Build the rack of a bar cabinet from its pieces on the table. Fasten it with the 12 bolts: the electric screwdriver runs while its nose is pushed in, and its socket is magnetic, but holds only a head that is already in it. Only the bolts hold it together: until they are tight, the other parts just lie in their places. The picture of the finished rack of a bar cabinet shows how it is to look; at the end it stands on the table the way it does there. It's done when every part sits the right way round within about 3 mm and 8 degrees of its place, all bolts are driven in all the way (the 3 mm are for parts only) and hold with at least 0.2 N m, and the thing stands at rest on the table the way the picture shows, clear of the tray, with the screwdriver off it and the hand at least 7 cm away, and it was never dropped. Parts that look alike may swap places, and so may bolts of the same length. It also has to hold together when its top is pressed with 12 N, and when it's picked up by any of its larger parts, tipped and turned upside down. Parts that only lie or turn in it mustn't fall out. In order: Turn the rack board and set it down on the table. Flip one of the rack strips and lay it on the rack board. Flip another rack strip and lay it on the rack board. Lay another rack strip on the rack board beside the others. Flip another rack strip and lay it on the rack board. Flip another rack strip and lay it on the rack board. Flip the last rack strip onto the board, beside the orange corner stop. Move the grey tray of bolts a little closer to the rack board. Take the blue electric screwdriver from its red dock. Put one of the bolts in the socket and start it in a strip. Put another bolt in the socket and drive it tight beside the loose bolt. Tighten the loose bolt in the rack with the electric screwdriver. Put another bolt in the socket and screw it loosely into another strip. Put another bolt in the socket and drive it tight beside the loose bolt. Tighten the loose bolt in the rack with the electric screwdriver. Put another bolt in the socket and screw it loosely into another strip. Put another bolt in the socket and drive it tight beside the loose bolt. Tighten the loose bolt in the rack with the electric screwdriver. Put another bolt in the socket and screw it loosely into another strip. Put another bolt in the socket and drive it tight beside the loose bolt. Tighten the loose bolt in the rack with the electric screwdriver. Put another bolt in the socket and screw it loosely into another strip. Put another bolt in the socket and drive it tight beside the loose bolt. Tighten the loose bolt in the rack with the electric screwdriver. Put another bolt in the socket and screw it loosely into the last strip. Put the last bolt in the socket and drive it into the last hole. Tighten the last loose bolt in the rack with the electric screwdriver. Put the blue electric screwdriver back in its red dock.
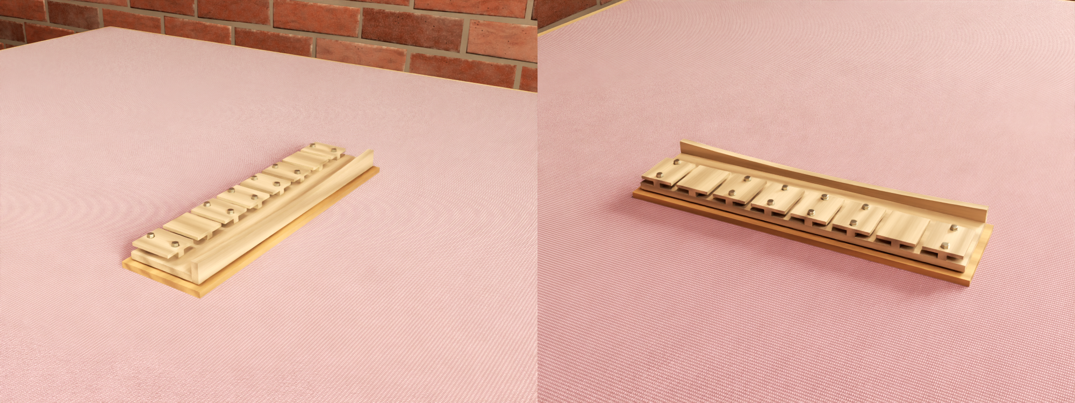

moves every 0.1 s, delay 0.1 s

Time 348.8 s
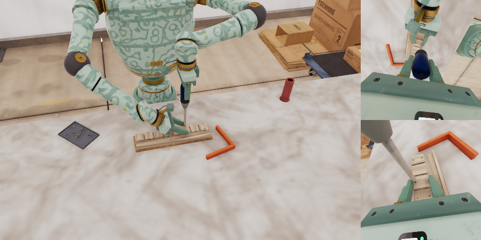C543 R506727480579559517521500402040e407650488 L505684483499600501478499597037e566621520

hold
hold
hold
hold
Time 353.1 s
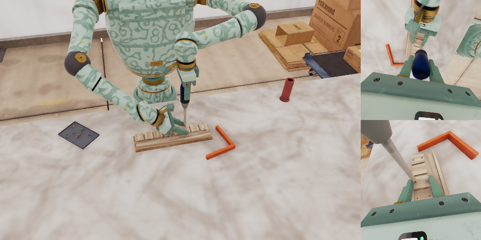C543 R506727480579559517521500402040e407650488 L505684483499600501478499597037e566621520

L499498501
hold
hold
hold
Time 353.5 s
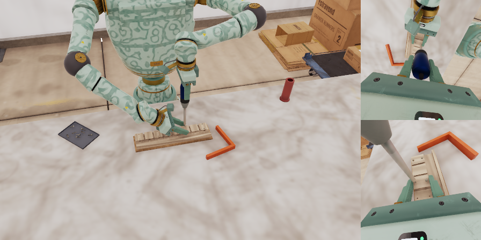C543 R506727480579559517521500402040e407650488 L505684483499600501478499597037e566621520

L500498500
hold
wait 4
L500499501
L500500501
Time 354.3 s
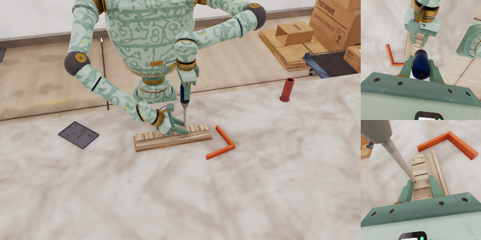C543 R506727480579559517521500402040e407650488 L505684483499600501478499597037e566621520

L500501501
hold
hold
hold
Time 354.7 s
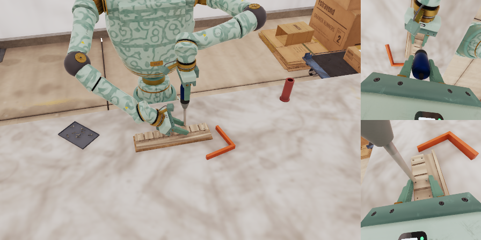C543 R506727480579559517521500402040e407650488 L505685483499600501478499597037e566621520

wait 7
L500499501
L500501501
L500503501
L500503501
L499503501
